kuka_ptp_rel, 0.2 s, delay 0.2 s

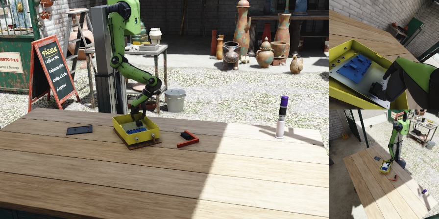R joints 12 32 63 -102 127, 342 -515 845, -2 -4 -100, -78 -63 4, 20, tips 15 22 124, 15 72 126, 6 43 74, -10 40 66. Torso joints 852. Base. Camera 1126 -2126 1590, -33 87 -37, 94 35 -3

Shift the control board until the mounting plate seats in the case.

PTP_REL {A1 -0.26, A2 0.22, A3 1.43, A4 -1.41, A5 -0.03}
GRIP(20.8)
